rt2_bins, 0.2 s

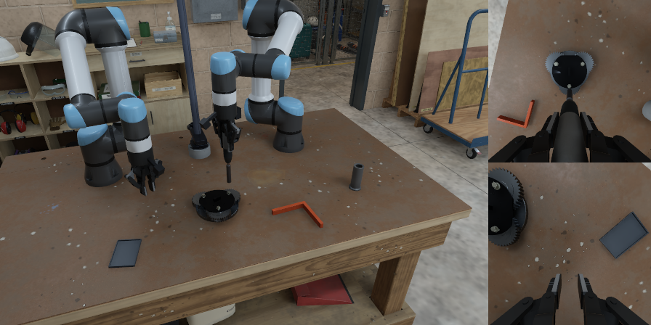R 414 -249 150, 0 0 -100, 54 -84 -1, 24. L 392 32 252, 0 0 -100, -93 -37 0, 34. Camera 1419 -227 825, -81 25 -52, 30 95 -1

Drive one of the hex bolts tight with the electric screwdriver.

0 128 128 128 128 128 128 182 128 126 126 128 128 128 182
